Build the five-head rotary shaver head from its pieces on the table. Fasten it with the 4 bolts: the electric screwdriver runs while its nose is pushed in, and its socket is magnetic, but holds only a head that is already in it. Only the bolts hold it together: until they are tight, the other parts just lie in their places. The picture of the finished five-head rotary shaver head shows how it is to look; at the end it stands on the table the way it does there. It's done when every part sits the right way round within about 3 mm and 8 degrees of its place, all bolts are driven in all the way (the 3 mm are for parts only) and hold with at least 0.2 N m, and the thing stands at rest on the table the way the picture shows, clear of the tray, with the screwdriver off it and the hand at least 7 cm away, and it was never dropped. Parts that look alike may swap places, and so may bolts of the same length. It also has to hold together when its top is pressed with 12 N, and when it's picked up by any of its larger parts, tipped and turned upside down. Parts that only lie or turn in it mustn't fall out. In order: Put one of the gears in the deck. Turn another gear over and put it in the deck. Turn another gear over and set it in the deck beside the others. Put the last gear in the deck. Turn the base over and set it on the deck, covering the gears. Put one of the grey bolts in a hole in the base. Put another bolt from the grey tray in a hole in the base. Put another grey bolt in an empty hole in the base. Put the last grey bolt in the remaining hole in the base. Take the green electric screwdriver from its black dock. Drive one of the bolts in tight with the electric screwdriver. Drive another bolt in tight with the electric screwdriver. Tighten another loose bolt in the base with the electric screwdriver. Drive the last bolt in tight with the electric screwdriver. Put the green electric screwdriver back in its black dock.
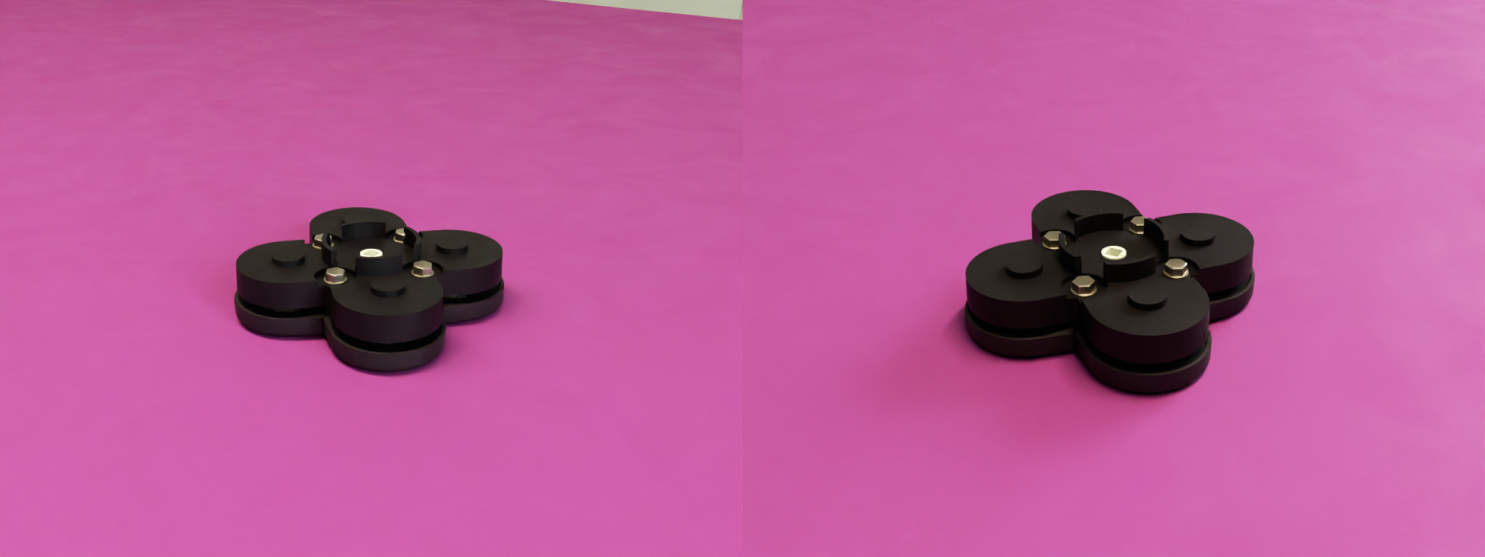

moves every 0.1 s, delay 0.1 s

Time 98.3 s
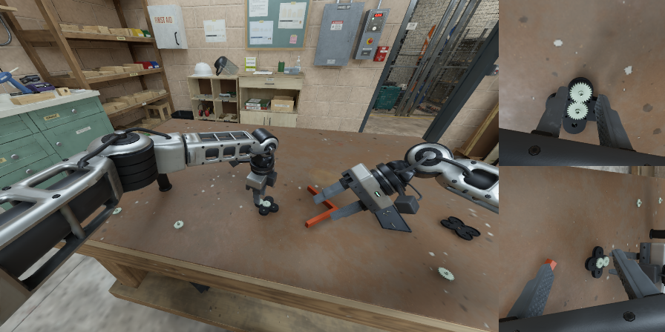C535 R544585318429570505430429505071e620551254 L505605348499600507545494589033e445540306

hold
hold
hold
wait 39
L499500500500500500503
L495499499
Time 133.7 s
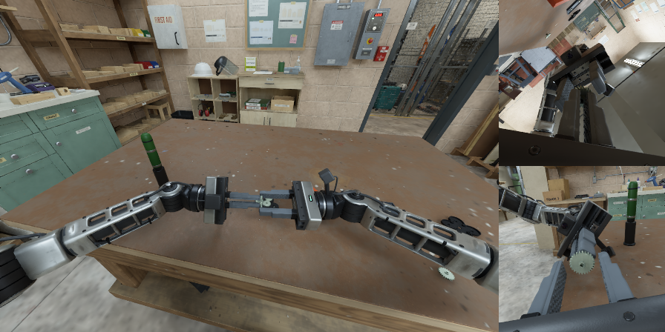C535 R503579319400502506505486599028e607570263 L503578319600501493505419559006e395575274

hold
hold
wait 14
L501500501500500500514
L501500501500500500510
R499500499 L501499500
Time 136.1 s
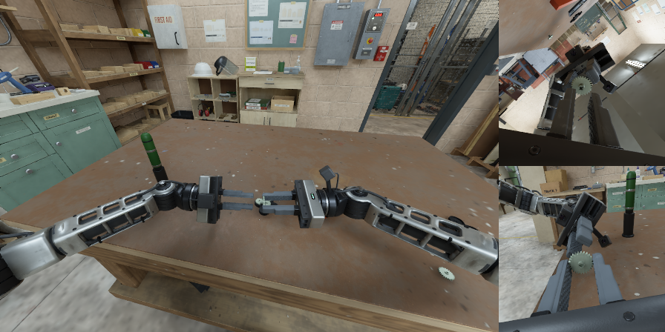C535 R506581321401514506505490599027e609564265 L496579319600505493508419558016e390571272

R507517515490504474500 L463508505504501521500
R508518517489505472500 L460509507505501527500
R508517518489506472500 L458510507506502530500
R509517518490507472500e484454526 L459509506506502530500
R509517517491508472500 L461506506506502529500e492472500
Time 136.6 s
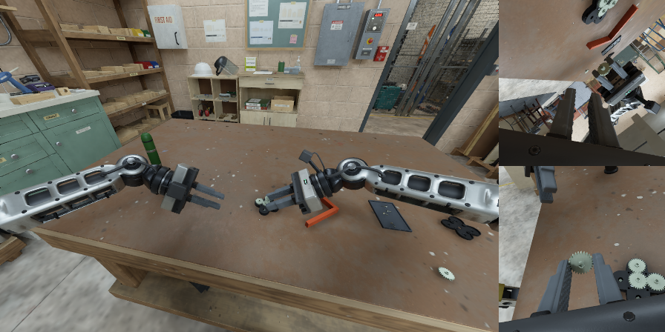C535 R510590329420560507513505599027e605542277 L475583323586551494547427550016e381554271

R510516517492509472500 L468504505504502523500
R510515517492510472500 L478502504503501516500
R510516517493511471500 L489503502501501508500
R510515517494511472500 L496500501
R510514516495510474500 L500500500500500501500
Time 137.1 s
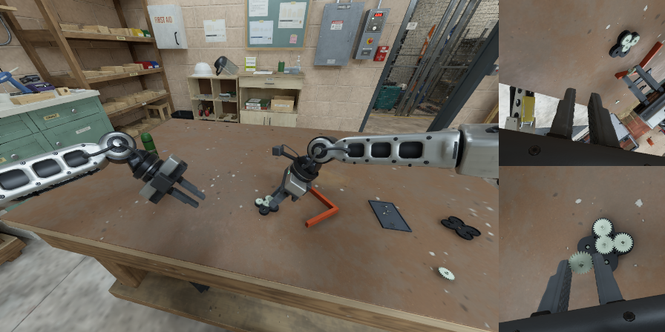C535 R515599339462592508534506594027e587524289 L465585324570571495565439546016e380548271

R508514513496509478500
R505513509498506485500
R503512506500503491500 L500500500
R501511502500502496500
R500508500
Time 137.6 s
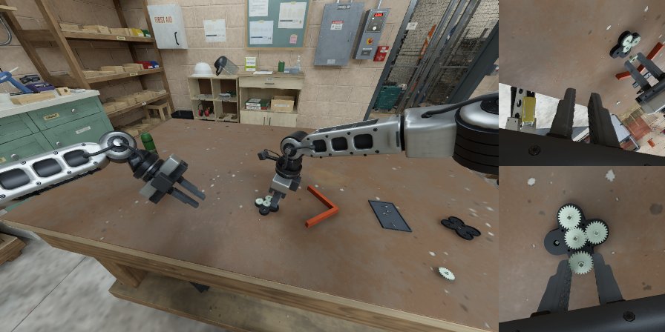C535 R518606343487599507544499590027e573522294 L465585324570571495565439546016e380548271

R500504500
hold
hold
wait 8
R500502500
R500504499501501498500
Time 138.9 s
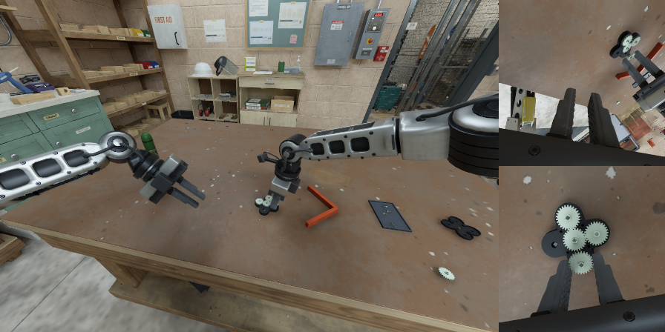C535 R518607343487599507544500590027e573523295 L465585324570571495565439546016e380548271

R501505499
R500503500501501498500
R501503500
R501502499500500500500
hold
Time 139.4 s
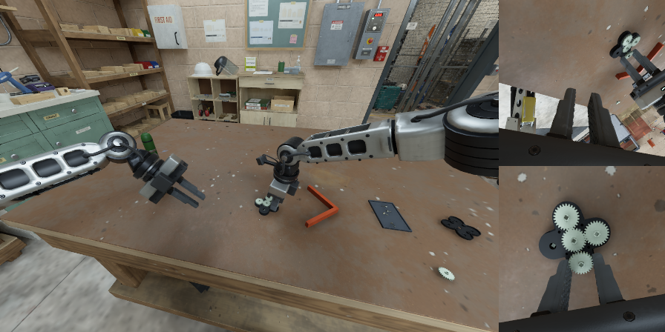C535 R518609343490599508545497589027e572523295 L465585324570571495565439546016e380548271

R502501499499500499500
R501500500498500496500
R500500500497500493500
R499501500496500492500
R499501500496500492500
